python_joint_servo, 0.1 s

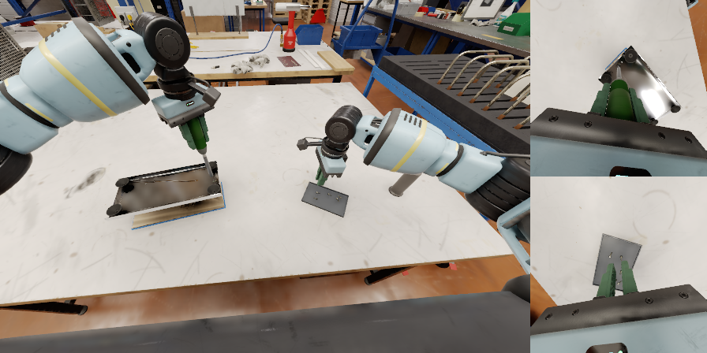R joints 102 39 -79 91 78 -90 142, 552 -215 88, 1 3 -100, 100 -3 1, 12. L joints 120 25 -78 79 90 -104 99, 577 138 250, 0 0 -100, -69 72 0, 31. Torso joints 395. Base. Camera 196 -6 535, 65 -5 -76, -8 -100 0
right.servo_j([1.776, 0.687, -1.372, 1.595, 1.369, -1.565, 2.482])
right.gripper.move(0.012)
left.servo_j([2.098, 0.433, -1.353, 1.384, 1.567, -1.809, 1.725])
left.gripper.move(0.031)
torso.move(0.395)
base.move(0.000, 0.000, 0.000)

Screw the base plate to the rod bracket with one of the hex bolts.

right.servo_j([1.830, 0.659, -1.382, 1.598, 1.417, -1.579, 2.279])
left.servo_j([2.181, 0.463, -1.406, 1.377, 1.642, -1.809, 1.702])
left.gripper.move(0.001)
